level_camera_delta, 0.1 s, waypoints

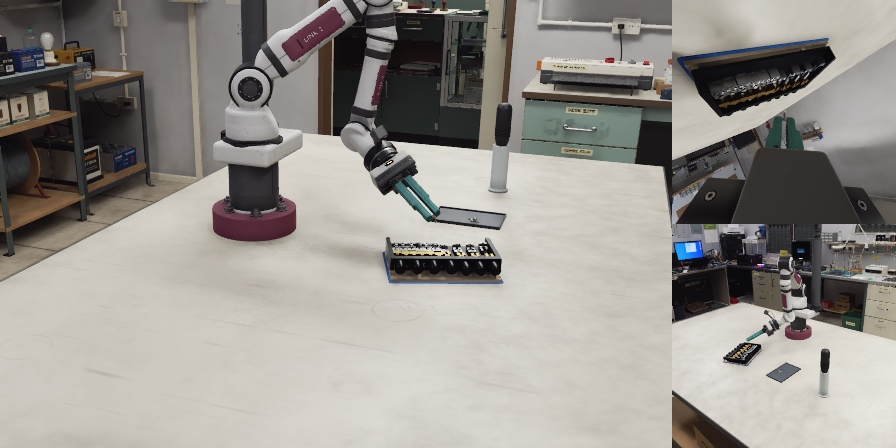R 176 438 1324, 52 42 -75, 82 -50 29, 6. Camera 532, 0 33 94, 100 -1 0

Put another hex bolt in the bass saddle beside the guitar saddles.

R494508490477491521494
